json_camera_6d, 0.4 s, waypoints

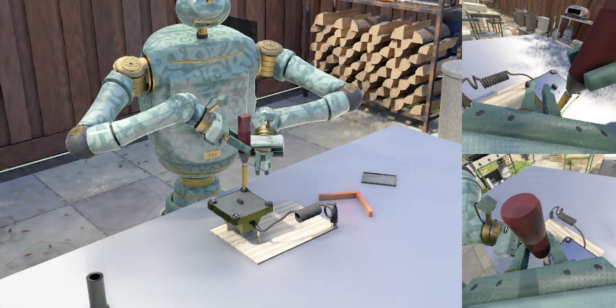R 42 -23 1616, 83 50 25, 3 40 -92, 36. L 88 45 1632, -11 70 -70, -99 1 17, 15. Base. Camera 1623, -2 -92 -40
{"right": {"position": [0.042, -0.023, 1.616], "rotation": [0.555, -0.768, -0.319, 0.031, 0.402, -0.915], "gripper": 0.036}, "left": {"position": [0.088, 0.045, 1.632], "rotation": [-0.129, -0.712, -0.690, -0.985, 0.013, 0.171], "gripper": 0.015}, "base": [0.000, 0.000, 0.000]}

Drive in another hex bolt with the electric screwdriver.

{"right": {"position": [0.071, -0.016, 1.571], "rotation": [0.550, -0.760, -0.347, -0.020, 0.403, -0.915], "gripper": 0.000}, "left": {"position": [0.088, 0.045, 1.632], "rotation": [-0.129, -0.712, -0.690, -0.985, 0.013, 0.171], "gripper": 0.015}, "base": [0.000, 0.000, 0.000]}
